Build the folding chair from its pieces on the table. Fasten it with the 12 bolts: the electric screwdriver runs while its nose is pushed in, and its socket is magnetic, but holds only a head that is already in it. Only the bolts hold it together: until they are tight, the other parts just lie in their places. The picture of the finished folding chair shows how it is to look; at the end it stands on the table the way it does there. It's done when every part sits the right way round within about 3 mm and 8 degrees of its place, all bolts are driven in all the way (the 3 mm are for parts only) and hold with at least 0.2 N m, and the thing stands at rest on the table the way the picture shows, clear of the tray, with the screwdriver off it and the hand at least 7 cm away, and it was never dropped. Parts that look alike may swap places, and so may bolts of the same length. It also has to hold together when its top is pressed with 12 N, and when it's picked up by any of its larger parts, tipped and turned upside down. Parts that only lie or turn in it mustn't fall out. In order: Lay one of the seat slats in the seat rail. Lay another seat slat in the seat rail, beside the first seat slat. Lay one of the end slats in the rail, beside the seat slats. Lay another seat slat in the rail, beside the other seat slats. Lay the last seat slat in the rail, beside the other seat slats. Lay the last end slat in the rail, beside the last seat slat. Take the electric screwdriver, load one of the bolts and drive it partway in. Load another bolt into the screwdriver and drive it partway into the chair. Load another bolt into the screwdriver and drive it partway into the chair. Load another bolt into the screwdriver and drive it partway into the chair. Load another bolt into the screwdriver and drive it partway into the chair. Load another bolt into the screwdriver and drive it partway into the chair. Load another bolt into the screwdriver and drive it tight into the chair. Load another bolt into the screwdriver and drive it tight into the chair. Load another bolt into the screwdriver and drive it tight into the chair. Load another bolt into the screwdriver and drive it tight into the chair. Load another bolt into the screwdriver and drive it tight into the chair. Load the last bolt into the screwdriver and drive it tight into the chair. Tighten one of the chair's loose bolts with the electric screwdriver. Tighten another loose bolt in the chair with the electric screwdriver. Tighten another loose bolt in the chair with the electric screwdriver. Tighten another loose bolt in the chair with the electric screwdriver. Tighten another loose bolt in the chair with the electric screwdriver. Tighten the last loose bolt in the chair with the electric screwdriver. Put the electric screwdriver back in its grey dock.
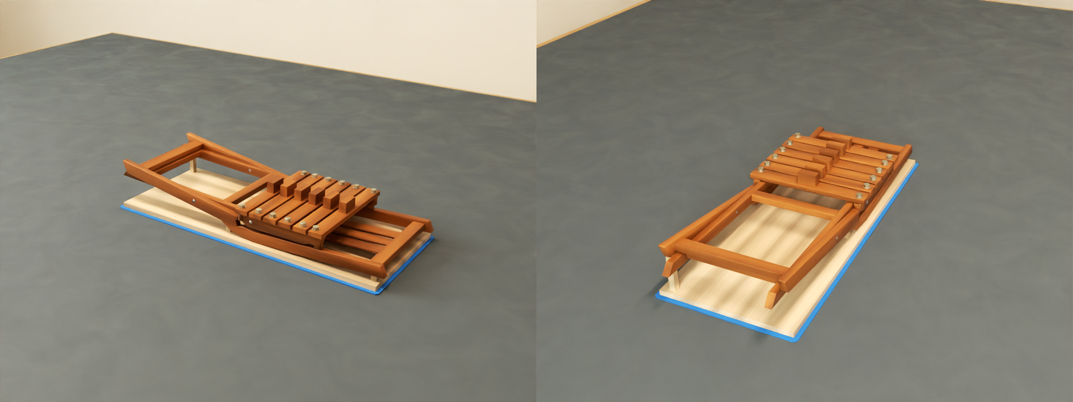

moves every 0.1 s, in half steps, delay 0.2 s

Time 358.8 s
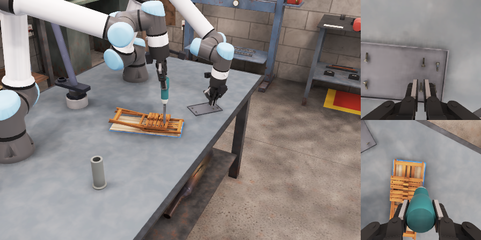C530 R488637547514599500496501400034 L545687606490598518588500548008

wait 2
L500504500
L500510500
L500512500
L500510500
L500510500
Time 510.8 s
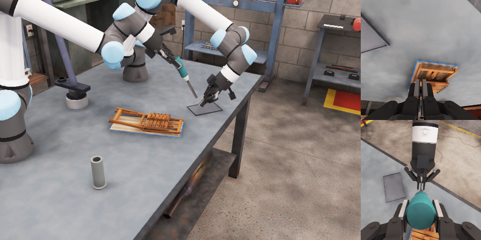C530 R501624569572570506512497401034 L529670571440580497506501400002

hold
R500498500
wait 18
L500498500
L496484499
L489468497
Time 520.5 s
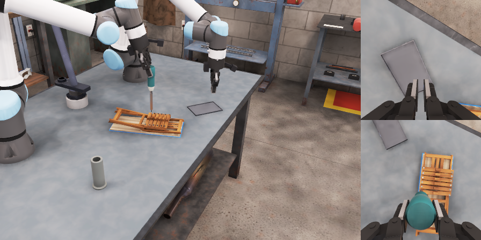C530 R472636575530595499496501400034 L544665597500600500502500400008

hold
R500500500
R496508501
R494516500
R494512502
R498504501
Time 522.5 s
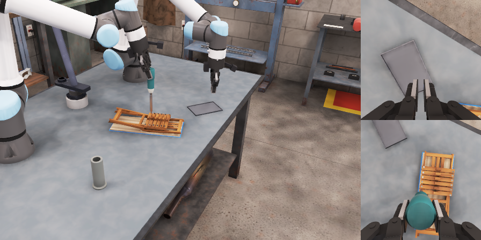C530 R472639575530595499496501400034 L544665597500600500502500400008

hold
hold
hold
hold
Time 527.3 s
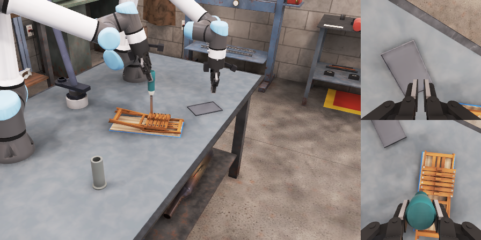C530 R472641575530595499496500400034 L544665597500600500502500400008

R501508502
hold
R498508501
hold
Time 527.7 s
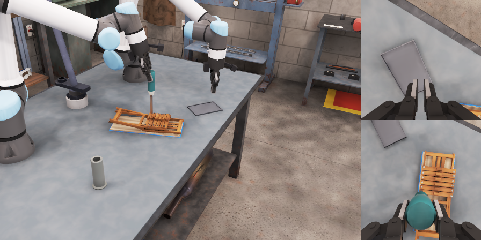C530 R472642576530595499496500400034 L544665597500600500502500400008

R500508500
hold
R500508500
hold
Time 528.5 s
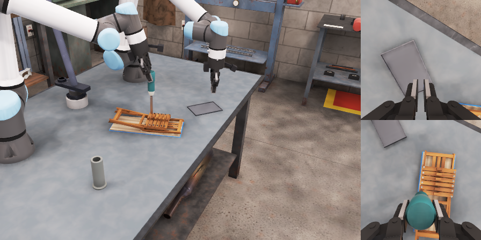C530 R472642576531595499496500400034 L544665597500600500502500400008

R500504500
R500498500
R493498492508500497500
R486500477516500492500
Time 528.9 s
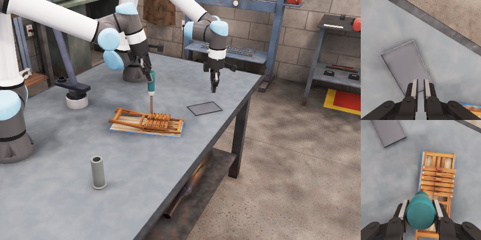C530 R472642576530595499496500400034 L544665597500600500502500400008

R480502465523500488500
R477508457529500486500 L500500500
R475514451533500485500
R476518453533500485500
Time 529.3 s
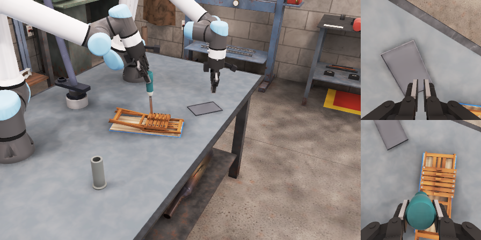C530 R470641571536593509497511401034 L544666598500600500502500400008

R478520459530500488500
R481520468524502490500
R489510479515500495500
R496494487506500500500
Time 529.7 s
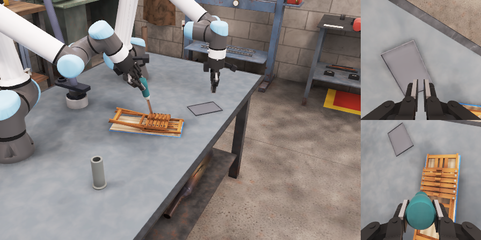C530 R465645561548582531500535406034 L544665597500600500502500400008

R503482491
R511472488500500500500
R509474489
R504486494
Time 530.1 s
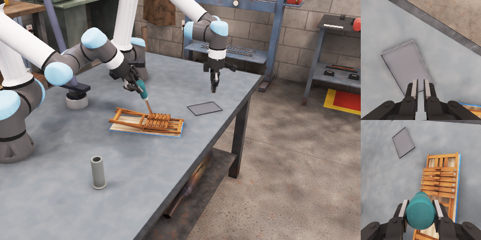C530 R463644557550579536500542409034 L544666597500600500502500400008

hold
hold
hold
hold
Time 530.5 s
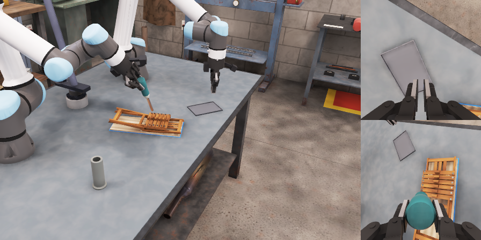C530 R464641555550579536500542409034 L544666597500600500502500400008

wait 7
R499494498
R498486494
R497476492494500502500
R499466490487500506500
R502462487477500512500
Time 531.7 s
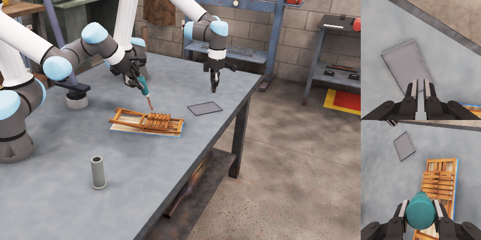C530 R464639555550579536500541409034 L544666597500600500502500400008

R507466483465502516500
R509482482462502519500
R512496485462500519500
R512514492470500516500
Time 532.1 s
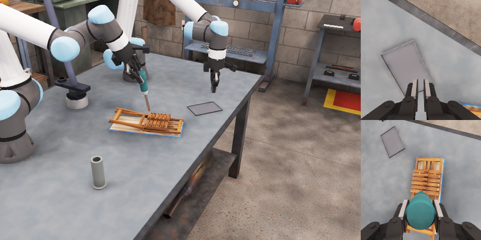C530 R465632552542589519497522402034 L544665597500600500502500400008

R510530499480500511500
R507532502489500506500
R503522501
R500510500
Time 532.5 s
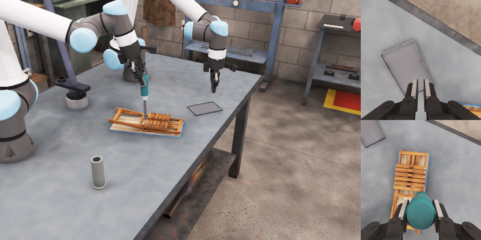C530 R467636550531595501496502400034 L544665597500600500502500400008

hold
hold
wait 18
R498502501
R497508499
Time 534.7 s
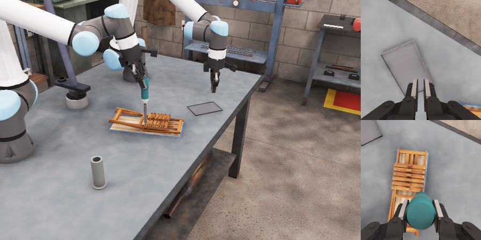C530 R467638550531595500496501400034 L544666597500600500502500400008

R497510499
hold
hold
hold
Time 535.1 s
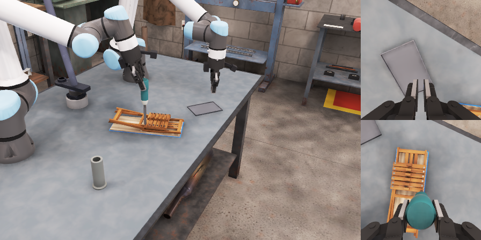C530 R467640550531595500496501400034 L544666597500600500502500400008

hold
hold
hold
R500504500
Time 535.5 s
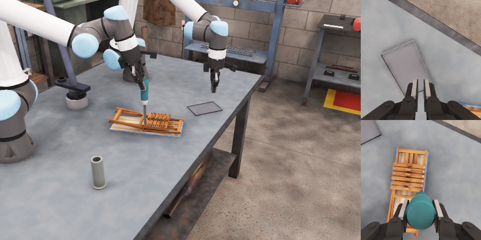C530 R467640550531595500496501400034 L544666597500600500502500400008

R500508500
R500512500
R500514500
hold
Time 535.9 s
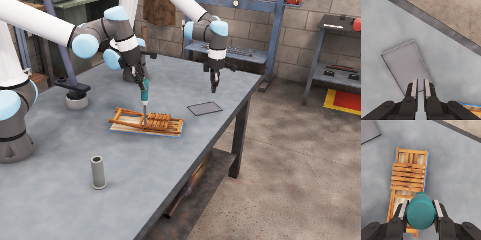C530 R467640550531595500496501400034 L544665597500600500502500400008

hold
hold
R500508500
hold
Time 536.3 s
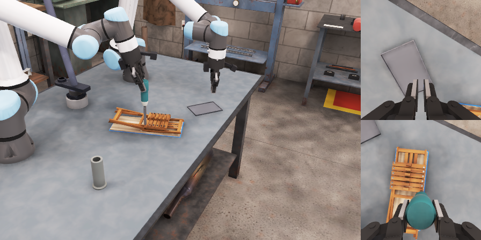C530 R467641550531595500496501400034 L544665597500600500502500400008

hold
hold
R498508501
hold
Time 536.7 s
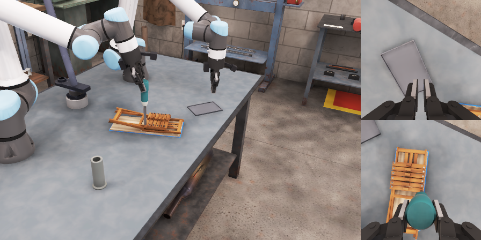C530 R467641550531595500496501400034 L544665597500600500502500400008

R500508500
R501508502
hold
R500508500
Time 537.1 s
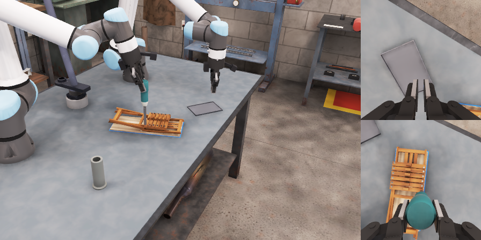C530 R467641550531595500496501400034 L544665597500600500502500400008

hold
R500508500
hold
R500508500
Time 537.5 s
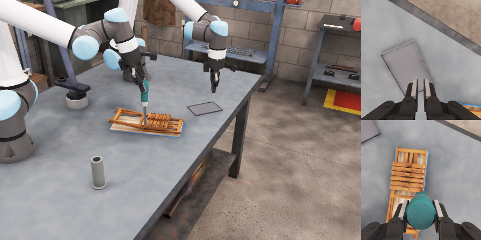C530 R467642550531595500496501400034 L544665597500600500502500400008

hold
R500508500
hold
R500508500
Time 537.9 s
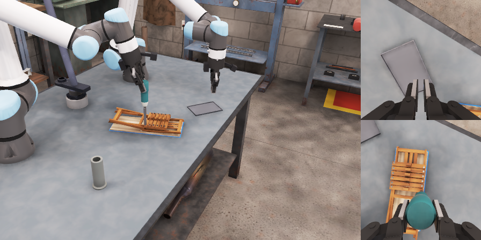C530 R467642550531595500496501400034 L544665597500600500502500400008

hold
hold
hold
hold
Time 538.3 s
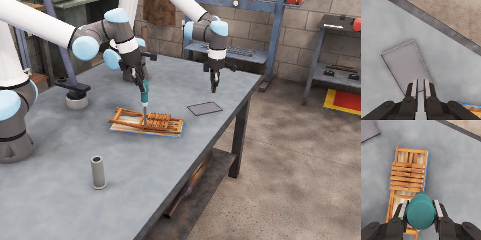C530 R467642550531595500496501400034 L544665597500600500502500400008

hold
hold
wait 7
R500502500
R500498500
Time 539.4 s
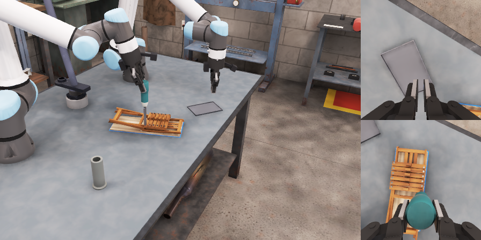C530 R467642550531595500496501400034 L544665597500600500502500400008

R493498492507500496500
R486502477516500490500
R480506465525500487500
R477510457531500485500
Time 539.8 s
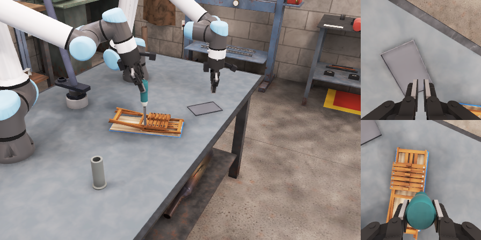C530 R466641548534594503496505400034 L544665597500600500501500400008

R474514454533500485500
R475518451533500485500
R480520458530500488500
R482520466526500489500
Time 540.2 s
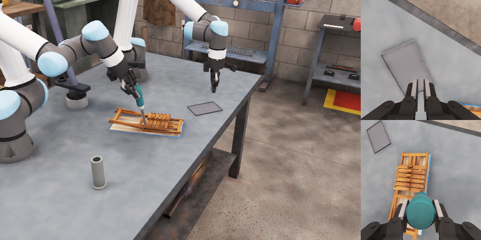C530 R461643538545586524498528404034 L544665598500600500502500400008

R489508479516500492500
R492494490
R501478502495500504500
R508466512485502507500
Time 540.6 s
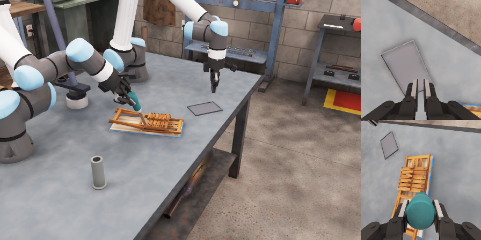C530 R458645532551577537501543410034 L544666597500600500502500400008

R523460530477500512500
R539460546470500516500
R545470552466500518500
R548478556466500518500
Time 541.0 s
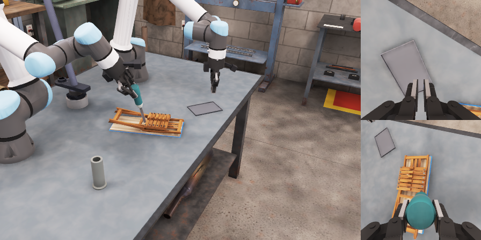C530 R461639536545585526498530405034 L544665597500600500502500400008

R540492550471500514500
R530502540477500512500
R518510523487500506500
R508514510
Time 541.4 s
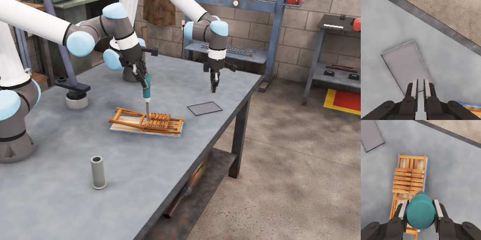C530 R470636547533594504496505400034 L544665597500600500501500400008

R501510502
hold
hold
R500498500
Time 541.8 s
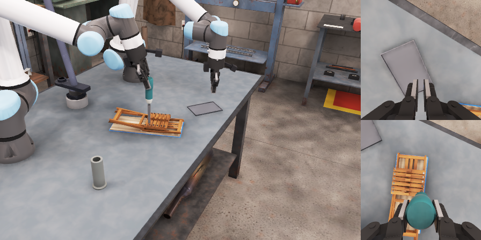C530 R472638549531595500496502400034 L544666598500600500502500400008

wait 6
R500498500498500501500
hold
hold
hold
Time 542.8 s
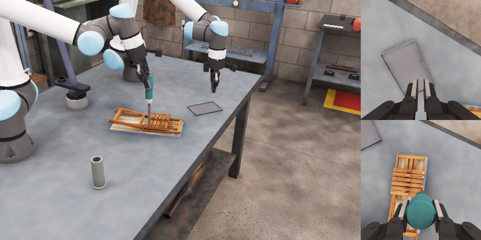C530 R472638549531595500496501400034 L544666597500600500502500400008

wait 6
R500500500
R501506497502500499500
R503510497
R504508499
hold
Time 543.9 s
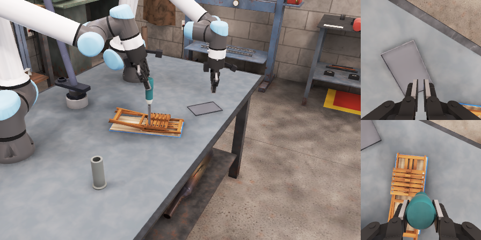C530 R472639549531595500496502400034 L544665597500600500502500400008

R500500500
hold
hold
hold
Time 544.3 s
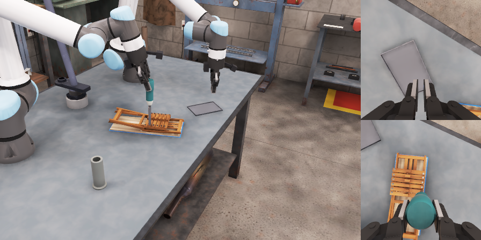C530 R472640549531595500496502400034 L544666597500600500502500400008

hold
R500504500
R498508501
R498512501
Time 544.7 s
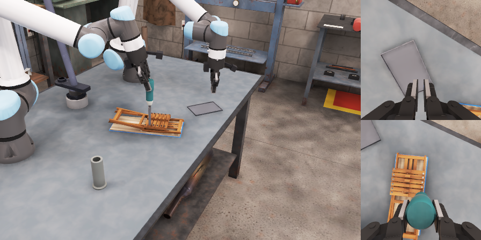C530 R472640549531595500496502400034 L544665597500600500502500400008

R498512501
hold
R500508500
hold
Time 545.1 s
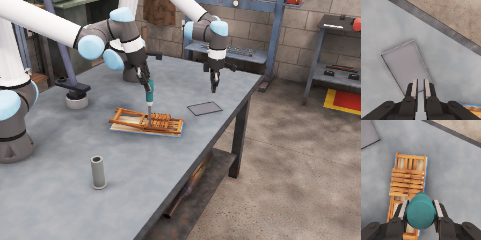C530 R472641549531595500496501400034 L544665597500600500502500400008

hold
R497508499
hold
R500508500
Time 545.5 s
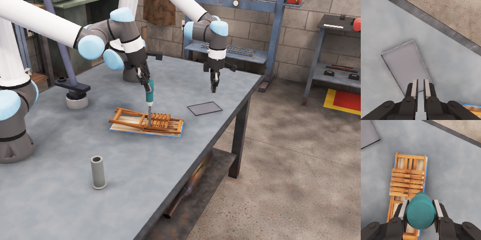C530 R472641549531595500496502400034 L544665597500600500502500400008

hold
R500508500
hold
R500508500
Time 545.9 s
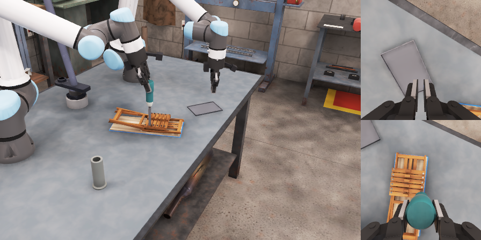C530 R472641549531595500496502400034 L544665597500600500502500400008

hold
R498510501
hold
hold
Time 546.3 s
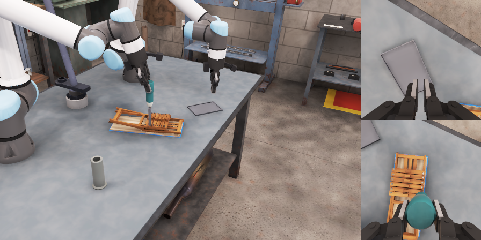C530 R472641549531595500496502400034 L544665597500600500502500400008

hold
hold
hold
hold
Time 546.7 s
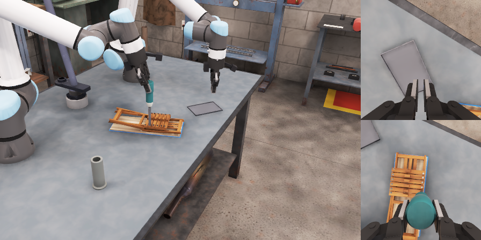C530 R472642549532595500496502400034 L544665597500600500502500400008

hold
hold
R500508500
hold
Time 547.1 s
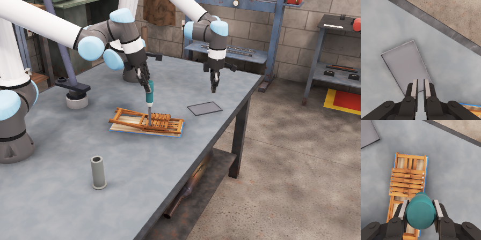C530 R472642549532595500496502400034 L544665597500600500502500400008

hold
hold
hold
hold
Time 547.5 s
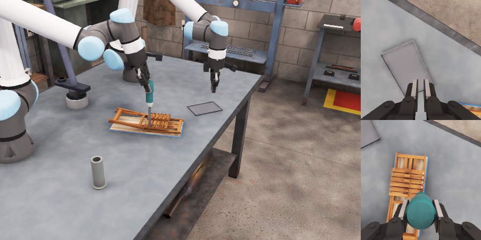C530 R472642549531595500496502400034 L544665597500600500502500400008

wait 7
R500504500
R500498500
R495496491507500496500
R488500477516500490500
R482502464525500487500
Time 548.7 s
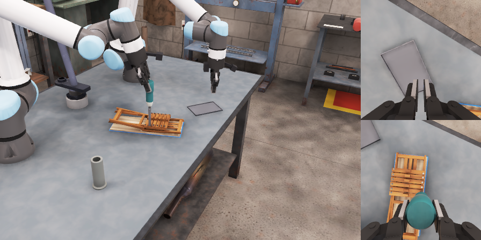C530 R472641549532595501496502400034 L544666597500600500502500400008

R477508455530500484500
R474514454532500483500
R475518456532500483500
R478520461529502486500
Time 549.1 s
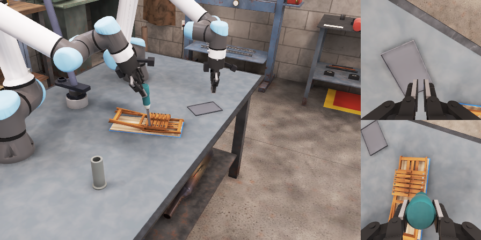C530 R468642540542589519498522403034 L544665598500600500502500400008

R481518468526502489500
R489506479517500494500
R494494489
R503480503495500504500
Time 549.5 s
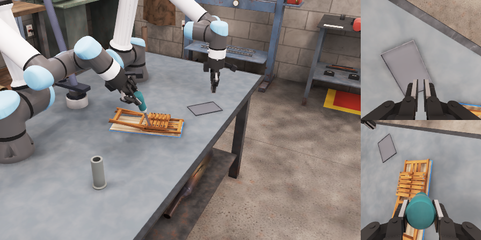C530 R463646532551578536500542409034 L544666597500600500502500400008

R511466513485500507500
R523460530476500510500
R535462547469500515500
R541470558466500518500
